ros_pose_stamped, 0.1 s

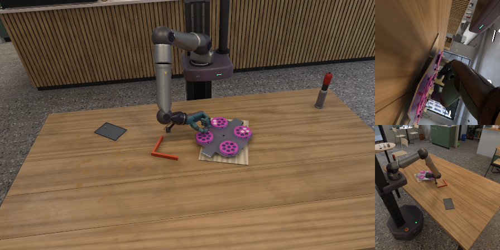R 480 -18 54, 49 75 -44, -84 55 0, 6, tips 17 32 106, 18 62 108, 6 43 74, -10 40 66, -21 40 60. Base. Camera 1455 -187 877, -78 5 -62, 10 99 -4
pose: {position: {x: 0.4804, y: -0.0178, z: 0.0537}, orientation: {x: -0.404, y: 0.747, z: 0.252, w: 0.464}}
gripper: {position: 0.0061}
thumb: {thumb_x: 0.0172, thumb_y: 0.0315, thumb_z: 0.1061}
index: {index_x: 0.0180, index_y: 0.0621, index_z: 0.1075}
middle: {middle_x: 0.0064, middle_y: 0.0432, middle_z: 0.0743}
ring: {ring_x: -0.0097, ring_y: 0.0405, ring_z: 0.0663}
little: {little_x: -0.0213, little_y: 0.0395, little_z: 0.0596}
base: {forward: 0.0000, left: 0.0000, turn_left: 0.000}

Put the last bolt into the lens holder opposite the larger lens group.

pose: {position: {x: 0.4869, y: -0.0468, z: 0.0641}, orientation: {x: -0.404, y: 0.768, z: 0.229, w: 0.441}}
thumb: {thumb_x: 0.0172, thumb_y: 0.0314, thumb_z: 0.1061}
index: {index_x: 0.0172, index_y: 0.0614, index_z: 0.1075}
middle: {middle_x: 0.0064, middle_y: 0.0429, middle_z: 0.0738}
ring: {ring_x: -0.0097, ring_y: 0.0405, ring_z: 0.0664}
little: {little_x: -0.0213, little_y: 0.0395, little_z: 0.0597}
